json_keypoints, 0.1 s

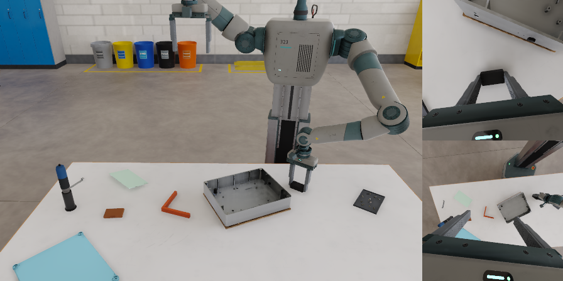R 447 -403 644, 0 0 -100, 0 100 0, 128. L 369 81 18, 0 0 -100, -41 -91 0, 64. Base. Camera 1667 17 896, -86 -24 -46, -27 96 -1
{"right": {"points": [447.8, -403.4, 764.5, 447.4, -477.3, 644.4, 447.2, -329.3, 644.6]}, "left": {"points": [369.7, 81.7, 138.5, 352.3, 43.0, 18.7, 386.6, 119.6, 18.3]}, "base": [0.0, 0.0, 0.000]}

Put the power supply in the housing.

{"right": {"points": [447.7, -403.2, 764.6, 447.3, -477.1, 644.5, 447.1, -329.1, 644.7]}, "left": {"points": [370.3, 82.4, 155.8, 353.7, 45.6, 36.0, 386.2, 118.2, 35.6]}}
